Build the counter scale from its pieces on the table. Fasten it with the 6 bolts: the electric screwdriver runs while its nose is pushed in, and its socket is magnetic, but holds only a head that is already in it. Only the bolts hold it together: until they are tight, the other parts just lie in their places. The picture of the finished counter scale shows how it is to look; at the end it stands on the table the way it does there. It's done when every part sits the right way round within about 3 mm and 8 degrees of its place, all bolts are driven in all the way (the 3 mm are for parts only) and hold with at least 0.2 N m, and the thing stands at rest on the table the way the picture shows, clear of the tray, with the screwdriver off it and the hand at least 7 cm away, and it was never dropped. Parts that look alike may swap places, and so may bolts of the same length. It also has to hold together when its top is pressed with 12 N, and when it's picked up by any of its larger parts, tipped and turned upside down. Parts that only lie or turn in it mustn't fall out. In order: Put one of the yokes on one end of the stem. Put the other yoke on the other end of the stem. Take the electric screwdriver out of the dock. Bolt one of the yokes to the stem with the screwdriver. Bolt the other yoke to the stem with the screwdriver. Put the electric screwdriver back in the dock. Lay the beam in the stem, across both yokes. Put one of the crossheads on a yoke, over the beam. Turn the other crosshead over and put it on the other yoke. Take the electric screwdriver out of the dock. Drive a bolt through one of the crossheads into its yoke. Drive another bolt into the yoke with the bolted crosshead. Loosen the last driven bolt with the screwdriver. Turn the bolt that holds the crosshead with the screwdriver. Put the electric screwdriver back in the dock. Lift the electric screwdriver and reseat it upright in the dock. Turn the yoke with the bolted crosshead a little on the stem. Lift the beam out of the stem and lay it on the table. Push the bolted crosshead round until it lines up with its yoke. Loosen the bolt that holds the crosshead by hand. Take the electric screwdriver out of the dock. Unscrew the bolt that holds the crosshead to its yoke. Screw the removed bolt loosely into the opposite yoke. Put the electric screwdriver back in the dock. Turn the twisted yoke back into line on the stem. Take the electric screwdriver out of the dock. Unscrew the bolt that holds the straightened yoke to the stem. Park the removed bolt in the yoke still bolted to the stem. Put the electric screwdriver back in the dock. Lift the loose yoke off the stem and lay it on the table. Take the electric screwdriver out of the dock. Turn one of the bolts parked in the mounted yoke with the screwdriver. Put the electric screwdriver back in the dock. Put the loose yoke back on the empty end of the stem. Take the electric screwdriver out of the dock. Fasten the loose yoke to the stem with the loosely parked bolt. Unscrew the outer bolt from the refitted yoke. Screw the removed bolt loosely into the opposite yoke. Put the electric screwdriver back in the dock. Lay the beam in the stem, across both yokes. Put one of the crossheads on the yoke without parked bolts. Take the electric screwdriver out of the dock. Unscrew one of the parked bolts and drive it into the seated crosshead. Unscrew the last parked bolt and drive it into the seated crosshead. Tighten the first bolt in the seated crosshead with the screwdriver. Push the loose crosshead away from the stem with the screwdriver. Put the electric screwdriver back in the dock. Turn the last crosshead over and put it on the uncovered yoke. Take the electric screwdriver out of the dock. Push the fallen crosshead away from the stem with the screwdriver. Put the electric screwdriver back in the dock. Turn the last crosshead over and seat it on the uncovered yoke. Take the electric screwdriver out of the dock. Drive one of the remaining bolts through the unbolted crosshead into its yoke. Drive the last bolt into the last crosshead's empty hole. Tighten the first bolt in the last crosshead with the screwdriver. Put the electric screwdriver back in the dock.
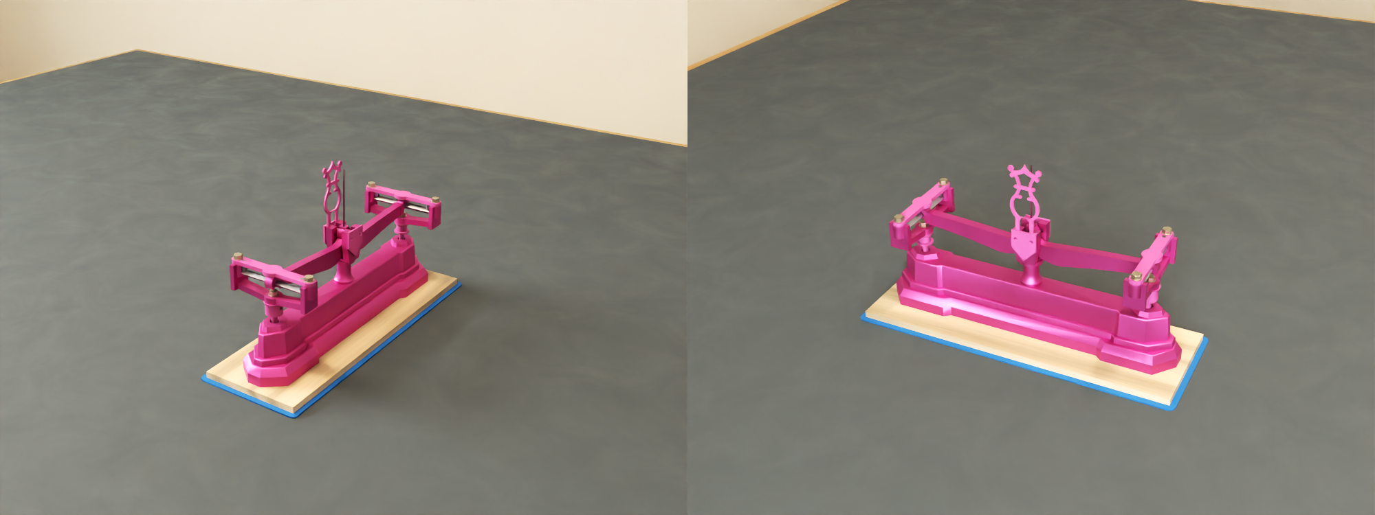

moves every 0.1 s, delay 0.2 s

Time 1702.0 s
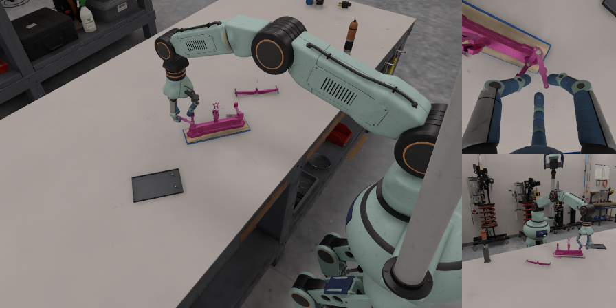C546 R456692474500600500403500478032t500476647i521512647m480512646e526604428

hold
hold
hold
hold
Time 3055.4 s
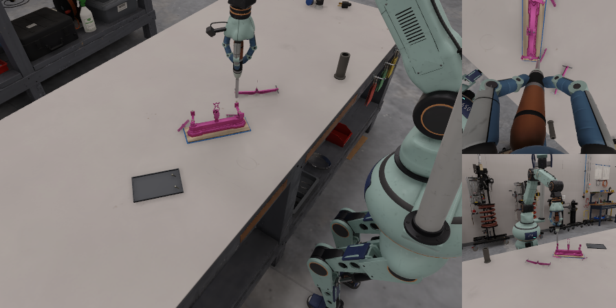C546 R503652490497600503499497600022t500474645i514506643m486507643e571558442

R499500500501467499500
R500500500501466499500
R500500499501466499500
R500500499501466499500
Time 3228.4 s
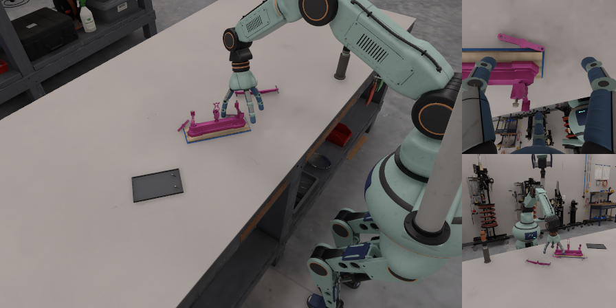C546 R510701486512591461596479482142t500418646i570541646m429541647e555593463

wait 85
R499498502
R499494503
R499490504
R499485506
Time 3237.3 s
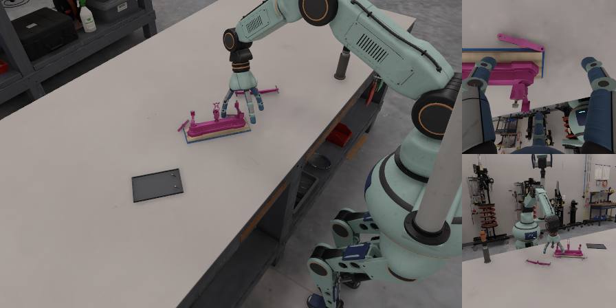C546 R509701486512591461596480481142t500418646i570541646m429541647e555593463

R498481508
R497478510
R497476510
R497475510t500503501i496498501m503498500
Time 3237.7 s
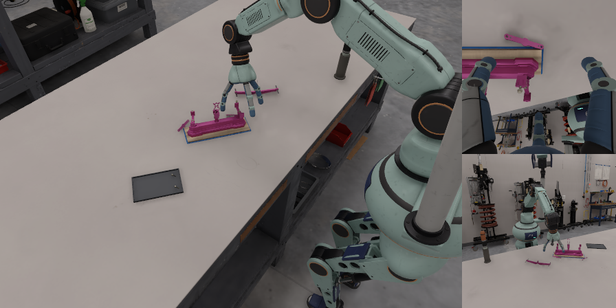C546 R509694489512591461596480481142t500418646i570541646m429541647e557591463

R496476510500497501500t500506501i495497501m505498500
R496478509500493503500t500509500i493496500m507496499
R496481506500486505500t500511500i490494500m509495500
R496484502500480507500t500509500i491495500m510494500
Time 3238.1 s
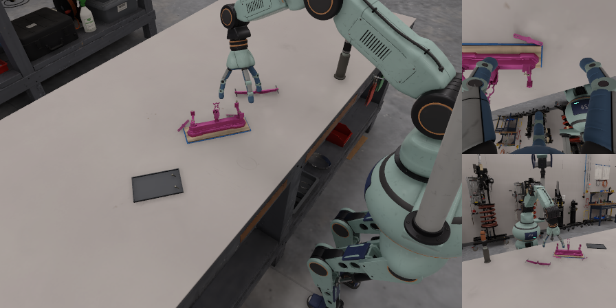C546 R507683493512592462597481485138t500423647i566538647m433539647e558589464

R494487499500475510500t500507500i491494500m510494500
R493489497500470511500t500505500i491494500m510494500
R492490496500468511500t500505500i491495500m510494500
R490491495500468511500t500506500i490495500m510494500
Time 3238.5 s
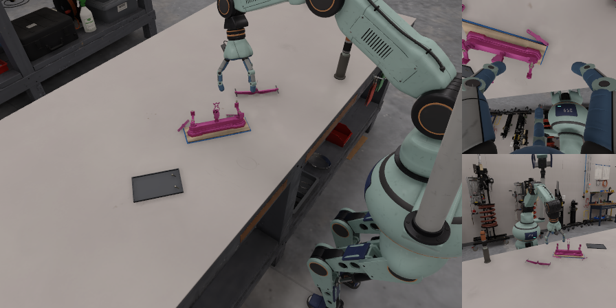C546 R505676494512593465598494518111t500435647i555531647m445531647e558586461

R488492494500468511500t500508500i490495500m510494500
R487492493500468511500t500508500i490494500m510494500
R485492492500468510500t500509500i490494500m510494500
R483493492501468510500t500508500i491494500m509495500
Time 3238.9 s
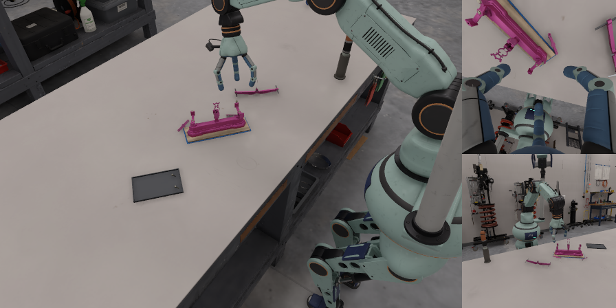C546 R500672492512595471578509562088t500443647i543525647m458524647e557584458

R481495492501468510500t500508500i495497500m505498500
R481495491501468509500t500511500i497498500m503499500
R481496491501468508500t500502499i497498499m503498499
R480497491501467508500t500510497i484491495m515491495
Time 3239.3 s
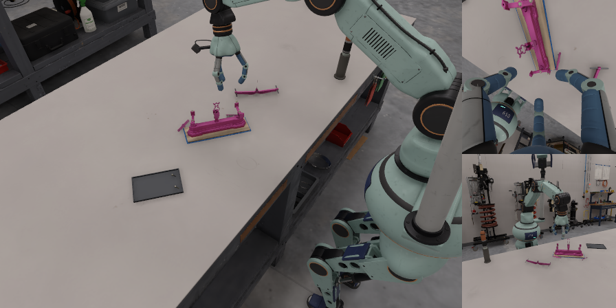C546 R492669489510597478537517591067t500454647i534519647m467519647e554583454

R479499491501467508500t500520494i474485489m526485489
R479499491501467508500t500522494i475486488m525486488
R480499490501467508500t500496502i513508504m487507504
R481501490502467507500t500488505
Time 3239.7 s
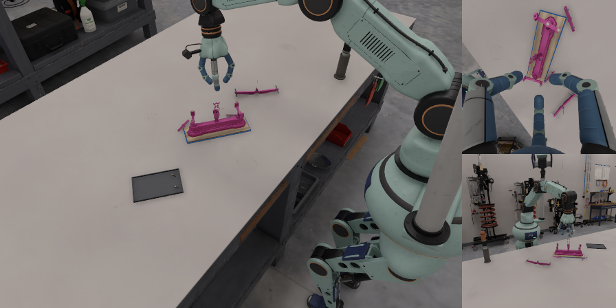C546 R484668485508598483486518597025t500471643i514508640m486508640e550586450

R481503491502467506500
R481504492502467506500
R481505491502467506500m497502501
R482506491502467505500
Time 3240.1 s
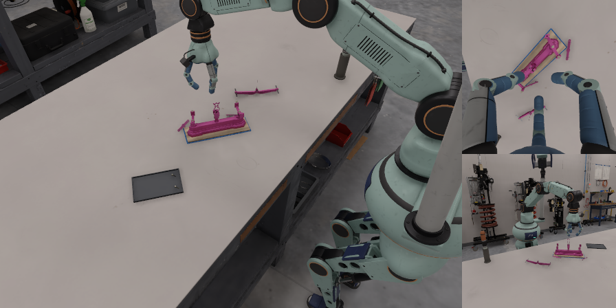C546 R475669481505599489438512578055t500464647i530518646m470517646e547589447

R483507492502466504500
R485507493502467504500
R487508494502467504500
R489508494503466503500
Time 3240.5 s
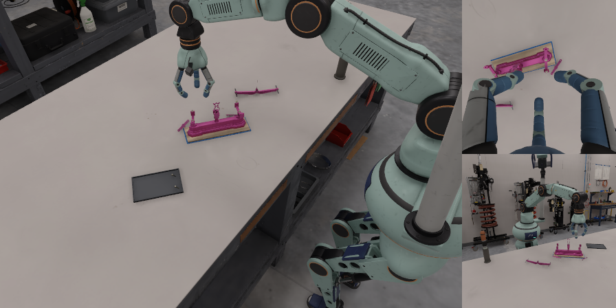C546 R467672477502600493407505537058t500463647i532519646m468518647e543593445

R491510495503467502500
R492510496502467502500
R494509498502469501500
R496508499502474500500
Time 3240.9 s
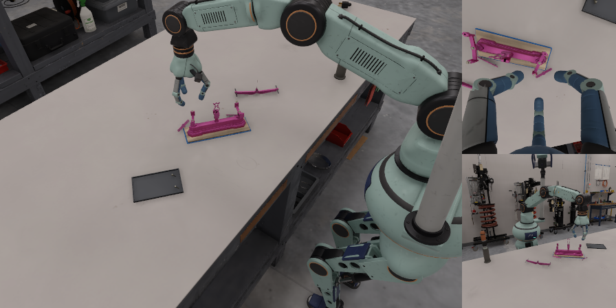C546 R462676475500600497401500487058t500463647i532519646m468518647e541596443

R497507499502481500500
R498505499501487501500
R500502500500493500500
R501500500500498500500
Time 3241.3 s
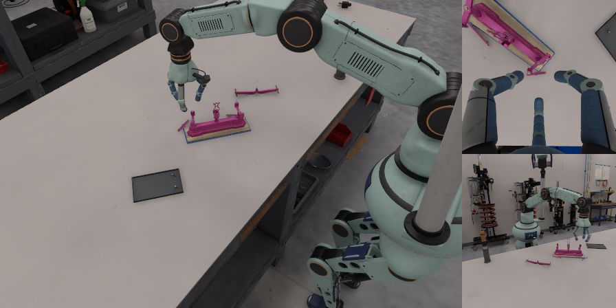C546 R461679474501600500411500455058t500463647i532519646m468518647e539599442

R500500500
hold
hold
hold
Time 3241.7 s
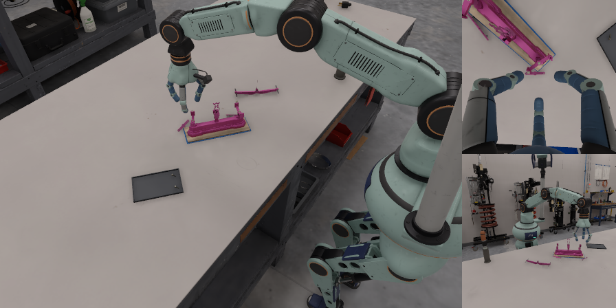C546 R461679474500600500414500449058t500463647i532519646m468518647e540598442

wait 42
R500502500
R500505500
R500506500
R499506500
R499506500
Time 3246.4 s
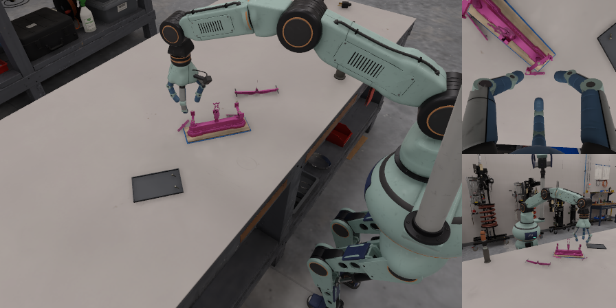C546 R461681474500600500414500449058t500463647i532519646m468518647e539599442

R500506500
R501505500
R500505500
R500505500
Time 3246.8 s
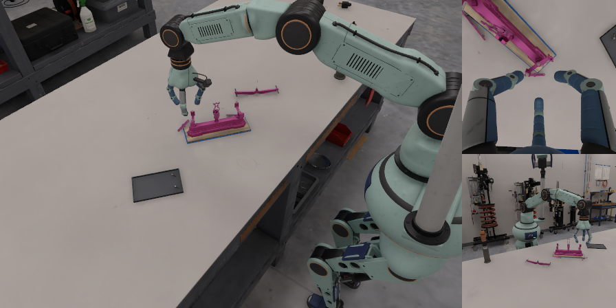C546 R461683474500600500414500449058t500463647i532519646m468518647e539600442

R500506500
R500506501
R500505501
R500505500
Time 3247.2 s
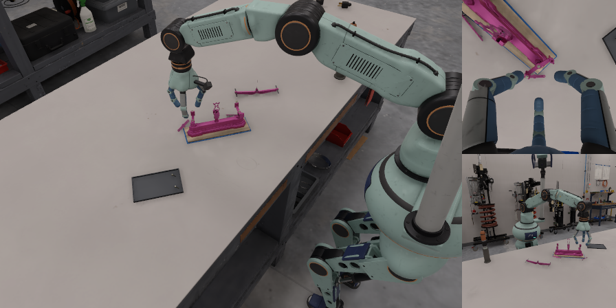C546 R461685474500600500414500449058t500463647i532519646m468518647e539601442

R500506500
R500506500
R500506500
R500506500
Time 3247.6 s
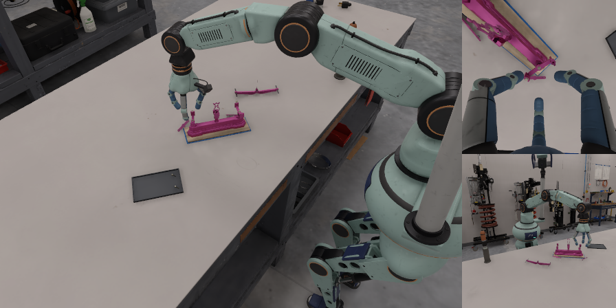C546 R461688474500600500414500449058t500463647i532519646m468518647e538602443

R500506500
R500505500
R500505501
R500505501
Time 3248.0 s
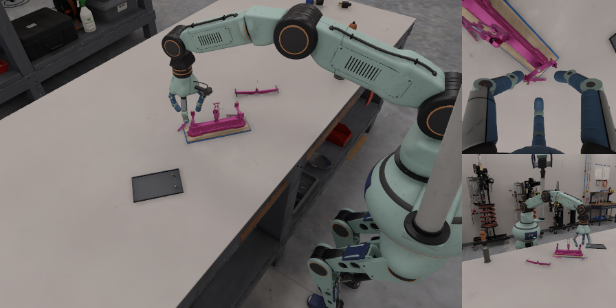C546 R461691474500600500414500449058t500463647i532519646m468518647e538604443

R500504500
R500504499
hold
hold
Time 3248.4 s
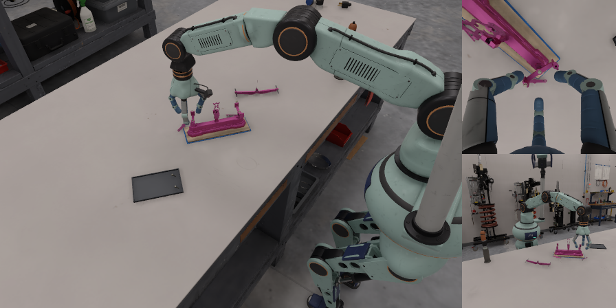C546 R461693474500600500414500449058t500463647i532519646m468518647e538605443

hold
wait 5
R500500500500498500500
R500500500500496500500
R500499499500495500500
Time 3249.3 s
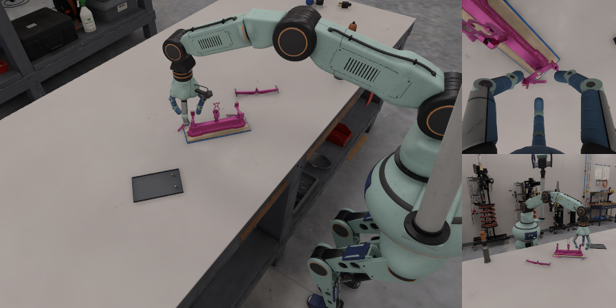C546 R461693474500600500414500449058t500463647i532519646m468518647e538605443

R499499499500494500500
R499500499500493500500
R499501499500493500500
R499500499500494500500
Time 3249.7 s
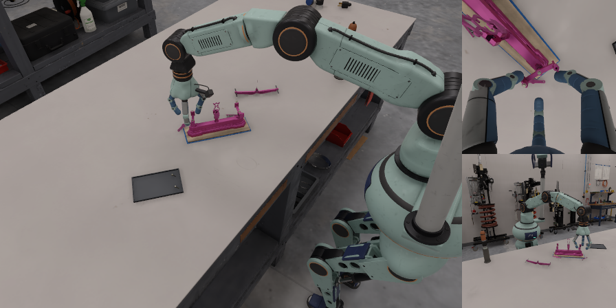C546 R460693474500600500419500442058t500463647i532519646m468518647e538605443

R500500499500495500500
R500500499
hold
hold
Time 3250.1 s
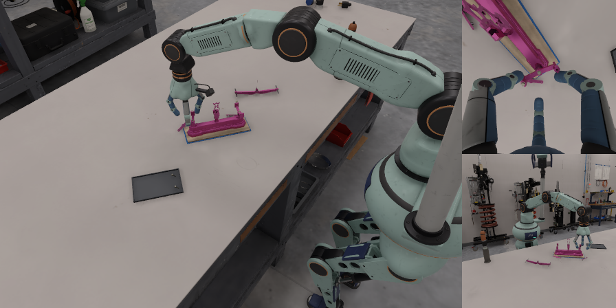C546 R460693474500600500424500436058t500462647i531519646m468518647e538605442

Ri501499501
hold
hold
Rt500502499i501498500
hold
Ri502498500
hold
hold
hold
Rt500502500
hold
Ri502499499
Rt500503500
hold
hold
Ri502498500
hold
hold
Ri502498501
Rt500502499
hold
hold
Rt500503499
hold
hold
hold
hold
hold
hold
Ri502498500
hold
Rt500503500
hold
hold
hold
hold
hold
hold
hold
Rt500503499
hold
hold
hold
Ri502498499
hold
hold
hold
hold
Ri503497501
hold
hold
hold
hold
Ri502498500
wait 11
R500500500500499500500
R500500500500498500500
R500500500500496500500
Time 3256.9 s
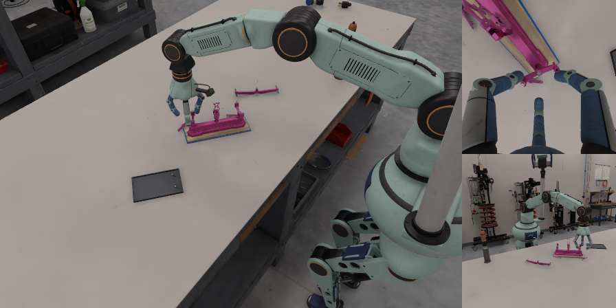C546 R460693474500600500424500435058t500463647i532518647m468518647e538605442

R500500499500494500500
R499500499500493500500
R499500499500494500500i503496500
R499500500500496500500
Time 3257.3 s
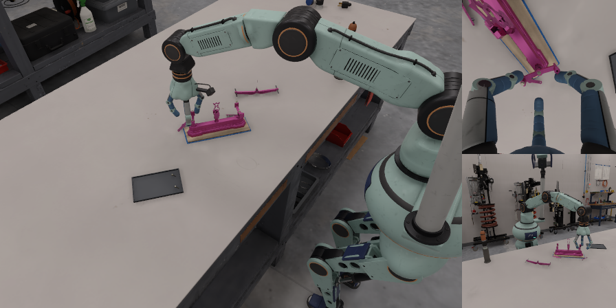C546 R460693473500600500428500431059t500462647i531520647m468518647e538605442

Rt500506499i504495500
Ri505494500
R500500500t500507499
Ri506494500
Rt500508499i506493500
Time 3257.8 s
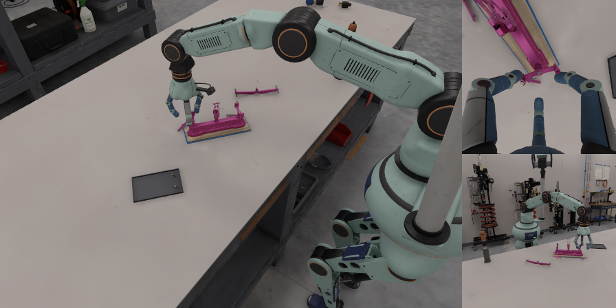C546 R460693473500600500430500428059t500461647i530520646m468518647e537605442

hold
R500500500500498500500t500509499i507493500
Rt500509498i507492500
Rt500509498
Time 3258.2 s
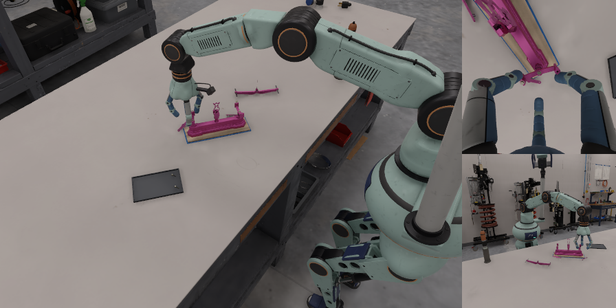C546 R460693473500600500430500428059t500461647i530520646m468518647e537605442

Rt500509498i507491500
Rt500509498i508491500
hold
Rt500510498i508491500
